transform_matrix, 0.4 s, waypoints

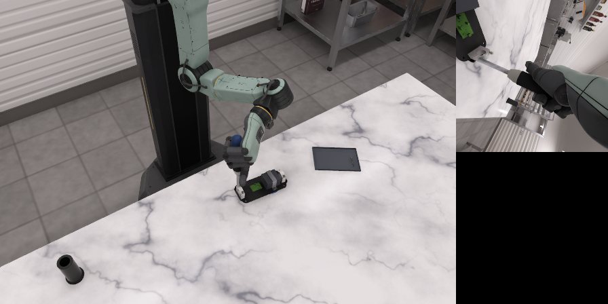R 433 -137 167, -32 -88 -35, 94 -33 -3, 0, tips 80 114 95, 28 38 83, 6 37 69, -16 38 60. Camera 1016 -461 996, -55 34 -76, 53 85 0
matrix: 0.091 0.943 -0.320 0.433 0.342 -0.332 -0.879 -0.137 -0.935 -0.029 -0.353 0.167; gripper: 0.000; thumb: 0.080 0.114 0.095; index: 0.028 0.038 0.083; middle: 0.006 0.037 0.069; ring: -0.016 0.038 0.060

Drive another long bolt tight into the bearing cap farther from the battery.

matrix: 0.083 0.942 -0.326 0.433 0.326 -0.335 -0.884 -0.138 -0.942 -0.033 -0.335 0.165; thumb: 0.079 0.114 0.096; index: 0.029 0.038 0.078; middle: 0.006 0.040 0.069; ring: -0.016 0.041 0.058
